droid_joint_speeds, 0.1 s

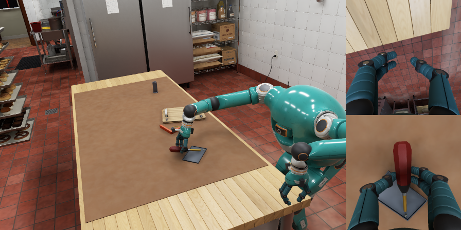R joints 100 48 -44 77 61 -96 136, 685 -176 808, 29 -1 -96, -5 -100 0, 24, tips 0 -21 145, 12 21 146, -12 21 147. L joints 63 115 -31 120 -71 79 -163, 411 399 831, 0 0 -100, -96 27 0, 29, tips 0 24 145, 12 -22 146, -12 -23 146. Torso joints 310. Base. Camera 1092 1041 1669, -26 -85 -45, -94 33 -7

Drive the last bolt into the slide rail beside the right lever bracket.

[-0.11, 0.10, 0.06, 0.25, -0.02, 0.00, 0.19, 0.93, 0.000, 0.000, 0.000, 0.000, 0.000, 0.000, 0.000, 0.000, 0.000, 0.00, 0.00, 0.00, 0.00, 0.00, 0.00, 0.00, 0.77, 0.000, 0.000, 0.000, 0.000, 0.000, 0.000, 0.000, 0.000, 0.000, 0.000, 0.000, 0.000, 0.00]
